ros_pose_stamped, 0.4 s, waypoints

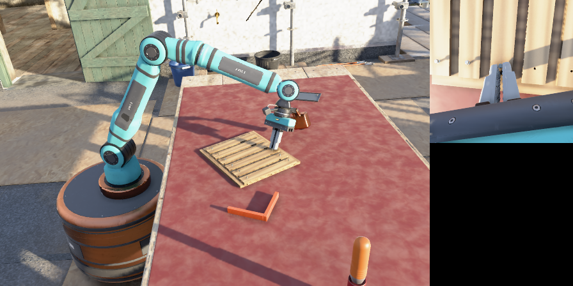R 782 -316 32, -29 -31 -90, -71 70 -1, 6. Base. Camera 611 -1668 832, -4 87 -49, 100 0 -8
pose: {position: {x: 0.7823, y: -0.3163, z: 0.0324}, orientation: {x: 0.377, y: -0.900, z: 0.088, w: 0.200}}
gripper: {position: 0.0061}
base: {forward: 0.0000, left: 0.0000, turn_left: 0.000}

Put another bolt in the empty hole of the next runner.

pose: {position: {x: 0.7824, y: -0.3151, z: 0.0335}, orientation: {x: 0.377, y: -0.901, z: 0.085, w: 0.197}}
gripper: {position: 0.0211}
base: {forward: 0.0000, left: 0.0001, turn_left: 0.000}
